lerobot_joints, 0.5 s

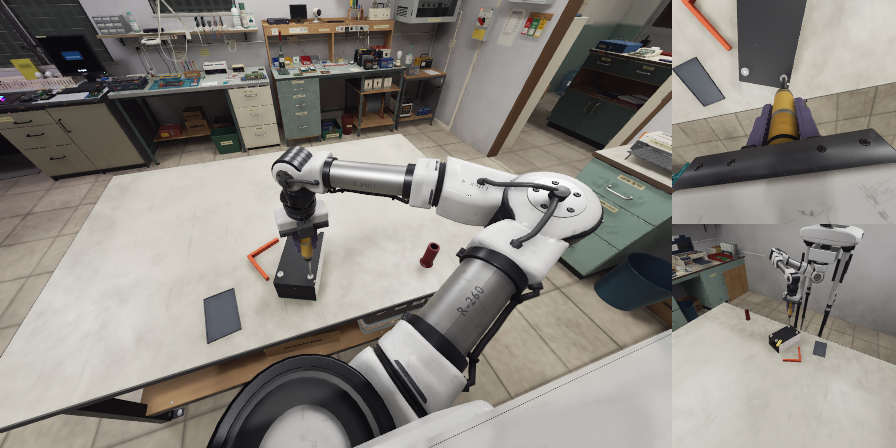R joints 74 107 -86 127 -73 83 51, 614 -57 256, 0 0 -100, 2 -100 0, 30. Torso joints 683. Base. Head -17 47. Camera 247 -24 715, 66 -20 -73, -29 -96 0
{"j1.pos": 74.2, "j2.pos": 107.2, "j3.pos": -85.6, "j4.pos": 126.8, "j5.pos": -73.3, "j6.pos": 83.1, "j7.pos": 51.2, "grip.pos": 27, "t1.pos": 683.0, "forward.pos": 0.0, "left.pos": 0.0, "turn_left.pos": 0.0, "pan.pos": -17.1, "tilt.pos": 46.6}

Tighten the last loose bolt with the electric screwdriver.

{"j1.pos": 73.9, "j2.pos": 106.8, "j3.pos": -86.8, "j4.pos": 126.9, "j5.pos": -74.3, "j6.pos": 82.5, "j7.pos": 51.4, "grip.pos": 1, "t1.pos": 683.0, "forward.pos": 0.0, "left.pos": 0.0, "turn_left.pos": 0.0, "pan.pos": -17.0, "tilt.pos": 46.6}
